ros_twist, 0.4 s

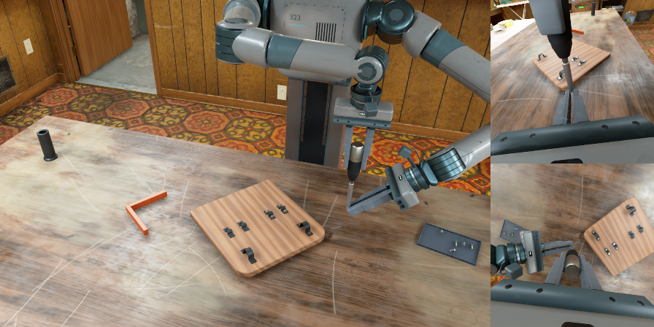R 545 213 230, 0 0 -100, 9 -100 0, 31. L 541 225 78, 20 -78 -59, -97 -26 1, 7. Base. Camera 1486 259 857, -77 -28 -57, -33 94 -1

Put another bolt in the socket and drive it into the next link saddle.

right_twist: {linear: {x: 0.038, y: -0.087, z: 0.055}, angular: {x: 0.00, y: 0.00, z: 0.00}}
right_gripper: {position: 0.022}
left_twist: {linear: {x: 0.000, y: 0.000, z: 0.000}, angular: {x: 0.00, y: 0.00, z: 0.00}}
left_gripper: {position: 0.009}
cmd_vel: {linear: {x: 0.000, y: 0.000}, angular: {z: 0.000}}
